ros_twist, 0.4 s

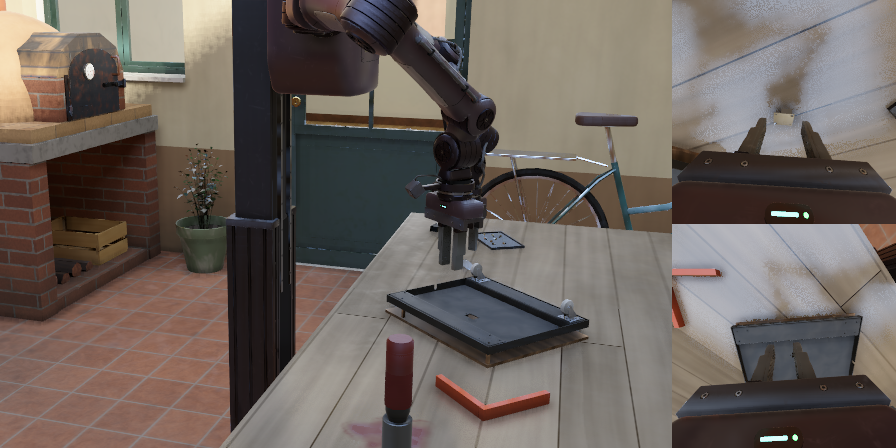R 354 -240 922, 0 1 -100, -74 67 1, 26. L 330 233 809, 3 -2 -100, 43 90 0, 50. Base. Camera 531 -1649 1367, -26 93 -26, 96 28 1

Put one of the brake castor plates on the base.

right_twist: {linear: {x: 0.000, y: 0.000, z: 0.000}, angular: {x: 0.00, y: 0.00, z: 0.00}}
right_gripper: {position: 0.026}
left_twist: {linear: {x: 0.005, y: -0.004, z: -0.063}, angular: {x: 0.00, y: 0.00, z: 0.00}}
left_gripper: {position: 0.050}
cmd_vel: {linear: {x: 0.000, y: 0.000}, angular: {z: 0.000}}
